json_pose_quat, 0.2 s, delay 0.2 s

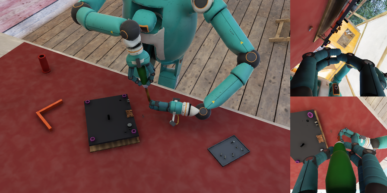R 438 142 218, -4 21 -98, -55 81 20, 18, tips 0 -18 145, 12 20 146, -12 15 147. L 433 166 93, 26 -97 0, 58 15 80, 0, tips 0 4 128, 12 -3 129, -12 -4 130. Base. Camera 1147 494 918, -64 -31 -70, -44 90 1
{"right": {"position": [0.438, 0.142, 0.218], "rotation": [0.011, -0.285, 0.952, 0.109], "gripper": 0.018, "thumb": [0.000, -0.018, 0.145], "index": [0.012, 0.020, 0.146], "middle": [-0.012, 0.015, 0.147]}, "left": {"position": [0.433, 0.166, 0.093], "rotation": [0.694, 0.637, 0.307, -0.133], "gripper": 0.000, "thumb": [0.000, 0.004, 0.128], "index": [0.012, -0.003, 0.129], "middle": [-0.012, -0.004, 0.130]}, "base": [0.000, 0.000, 0.000]}

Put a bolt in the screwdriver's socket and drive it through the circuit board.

{"right": {"gripper": 0.003, "thumb": [0.000, 0.005, 0.134], "index": [0.012, -0.002, 0.136], "middle": [-0.012, 0.002, 0.142]}, "left": {"thumb": [0.000, 0.000, 0.127], "index": [0.012, 0.000, 0.128], "middle": [-0.012, 0.001, 0.127]}}
